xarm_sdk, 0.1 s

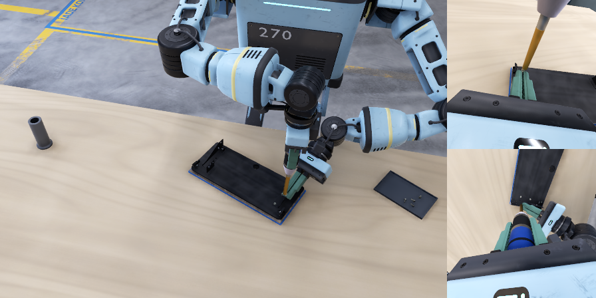R 478 53 212, 0 0 -100, -100 -7 0, 35. L 466 61 58, 76 -44 -49, -50 -87 0, 2. Base. Camera 1185 43 959, -67 -15 -72, -23 97 1
right.set_servo_cartesian([478.3, 52.9, 211.9, -179.9, 0.0, -86.0])
right.set_gripper_position(271)
left.set_servo_cartesian([465.7, 60.6, 57.6, 179.6, -60.9, -29.5])
left.set_gripper_position(14)
base.move(0.0, 0.0, 0.0)

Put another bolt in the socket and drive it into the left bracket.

right.set_servo_cartesian([477.7, 54.9, 213.0, -179.7, 0.0, -86.0])
right.set_gripper_position(194)
left.set_servo_cartesian([465.1, 60.6, 58.3, 179.6, -61.1, -29.5])
left.set_gripper_position(21)
base.move(0.0, -0.2, 0.0)
